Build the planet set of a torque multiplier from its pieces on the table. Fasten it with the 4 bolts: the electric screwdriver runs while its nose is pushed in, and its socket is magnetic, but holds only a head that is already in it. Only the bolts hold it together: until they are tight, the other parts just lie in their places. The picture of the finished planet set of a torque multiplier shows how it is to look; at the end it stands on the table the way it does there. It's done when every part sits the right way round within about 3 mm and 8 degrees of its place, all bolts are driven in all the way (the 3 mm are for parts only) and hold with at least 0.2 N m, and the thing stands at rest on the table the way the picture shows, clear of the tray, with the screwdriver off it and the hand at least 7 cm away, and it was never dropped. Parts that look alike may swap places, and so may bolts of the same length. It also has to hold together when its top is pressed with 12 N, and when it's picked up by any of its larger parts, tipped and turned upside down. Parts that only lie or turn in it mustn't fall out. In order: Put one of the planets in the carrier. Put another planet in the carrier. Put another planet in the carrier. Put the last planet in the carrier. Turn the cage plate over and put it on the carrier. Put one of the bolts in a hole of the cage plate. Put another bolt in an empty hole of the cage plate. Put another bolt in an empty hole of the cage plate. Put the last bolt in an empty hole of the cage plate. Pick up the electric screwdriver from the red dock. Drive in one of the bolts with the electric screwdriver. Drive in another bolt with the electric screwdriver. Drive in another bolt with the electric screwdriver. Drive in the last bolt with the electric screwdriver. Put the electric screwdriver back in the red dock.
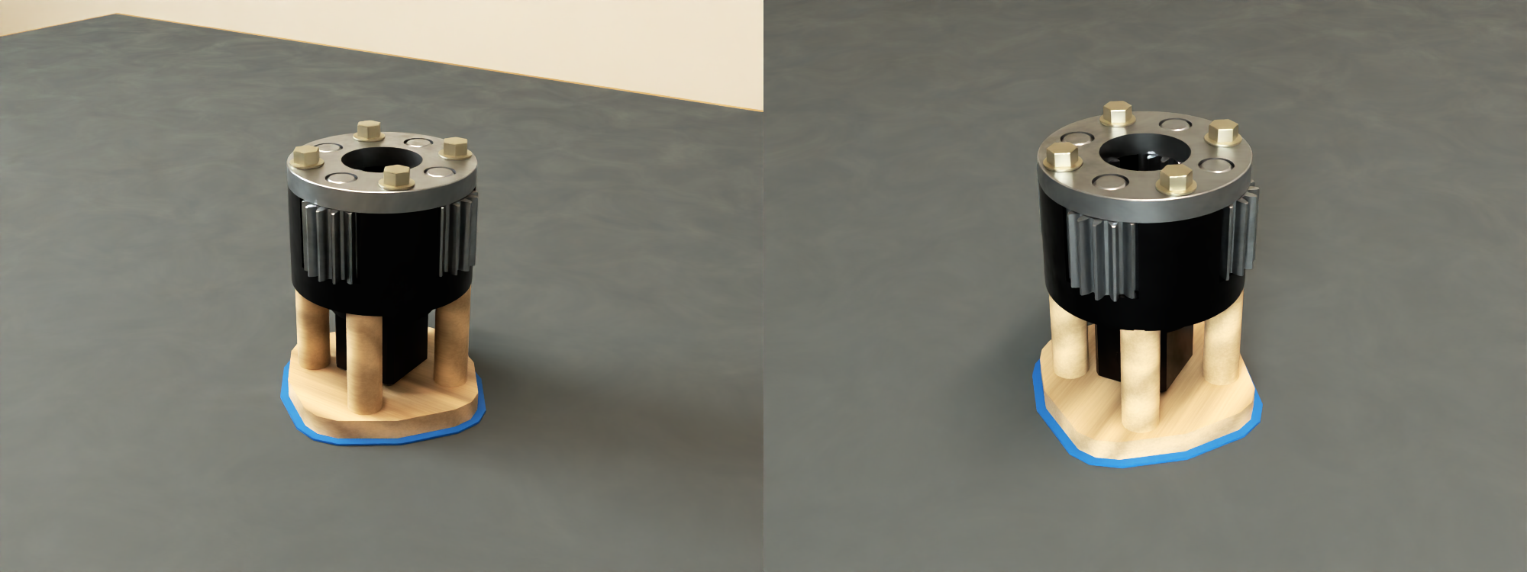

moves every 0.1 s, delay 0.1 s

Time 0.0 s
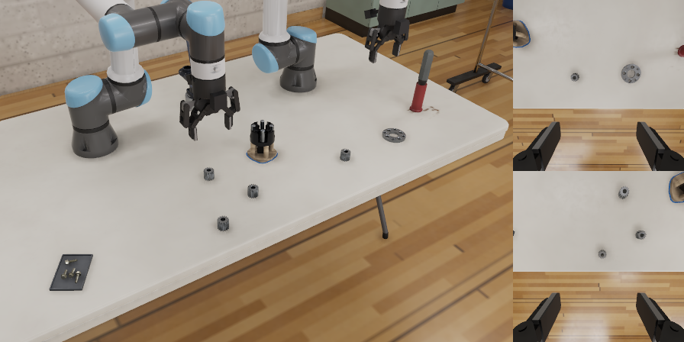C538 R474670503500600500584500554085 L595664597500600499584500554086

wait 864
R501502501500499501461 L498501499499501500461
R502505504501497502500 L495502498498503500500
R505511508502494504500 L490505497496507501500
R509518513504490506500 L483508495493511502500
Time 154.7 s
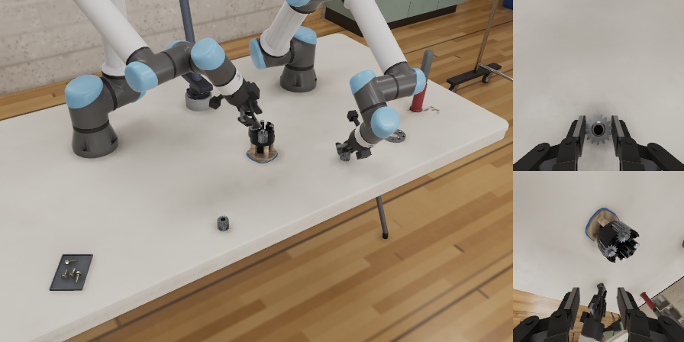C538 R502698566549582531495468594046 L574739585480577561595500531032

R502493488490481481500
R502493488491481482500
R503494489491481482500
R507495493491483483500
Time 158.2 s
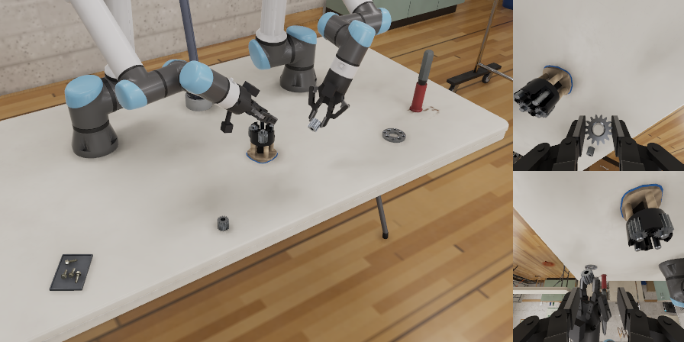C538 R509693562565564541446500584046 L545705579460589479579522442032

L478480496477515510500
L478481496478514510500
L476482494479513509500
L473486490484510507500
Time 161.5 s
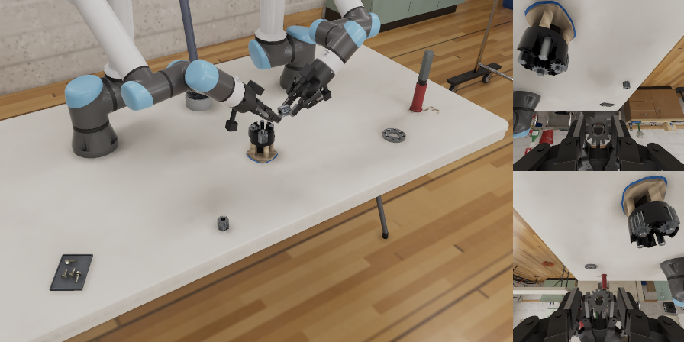C538 R514693565565564541446500584046 L525693572436564458555499416032

R508500505
hold
hold
R500500500500500500474
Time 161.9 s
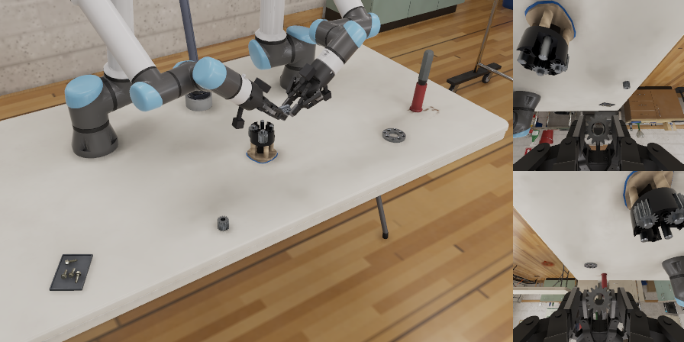C538 R517693567565564541446500584046 L525693572436564458555499416032

hold
hold
hold
hold
hold
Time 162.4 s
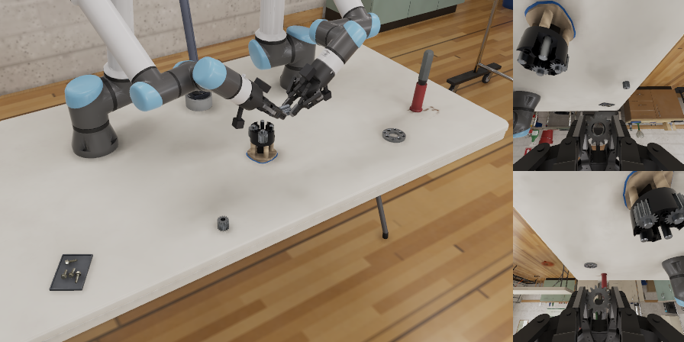C538 R517693567565564541446500584031 L525693572436564457555499416032

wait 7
L500500500500500500515
hold
hold
hold
hold
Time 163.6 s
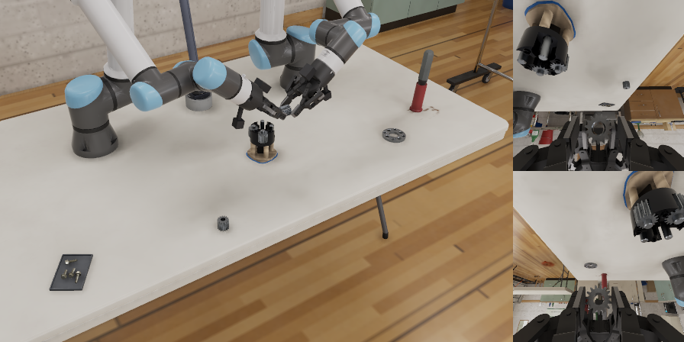C538 R517693567565564541446500584031 L525693572436564457555499416047

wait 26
R499500499 L502500501
R495500497 L508500504
R490500496500500501500 L515500509501500499500
R485501497498501506500 L525503514503500497500
R485503500496503512500 L534507518506499493539
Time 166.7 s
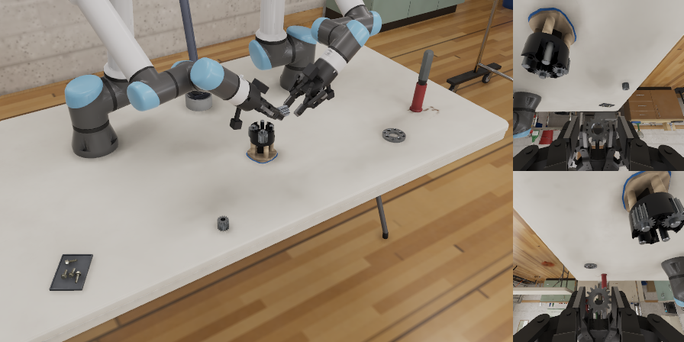C538 R514693565564565541447500585031 L530694575437565458555499416047

R489504508494505519500 L543513520510498487500
R494505515493507524500 L547518521514498483500
R497505519492507526500 L548520521516497481500
R497504519492507526500 L548520522516497480500
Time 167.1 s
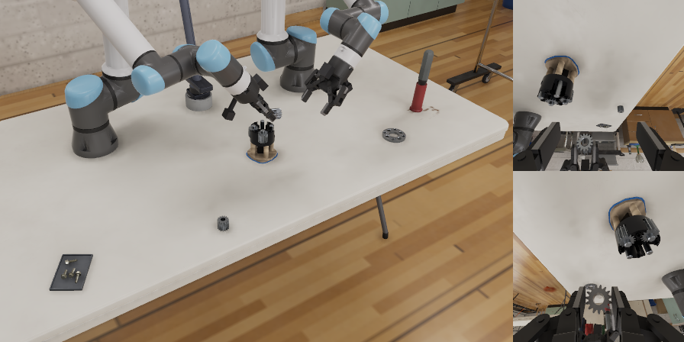C538 R510696570545584529455493589031 L549700584452582468558502418086

R497504519492507525500 L549520522516497480500
R498504520492507525500 L549520522516497480500
R498504520492507526500 L550520522516497479500
R499504519493507525500 L548519521516497479500
